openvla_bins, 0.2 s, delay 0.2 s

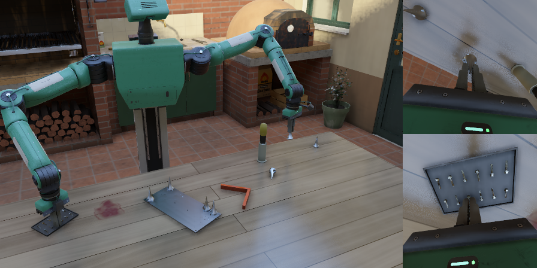R -552 341 1350, 2 91 42, 54 -36 76, 2. L 463 -22 1826, 2 91 42, -72 30 -63, 8. Base. Camera 1637, -2 -91 -42

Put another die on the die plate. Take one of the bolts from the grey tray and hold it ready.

128 128 128 128 128 128 0 108 135 99 128 160 144 0 128 128 128
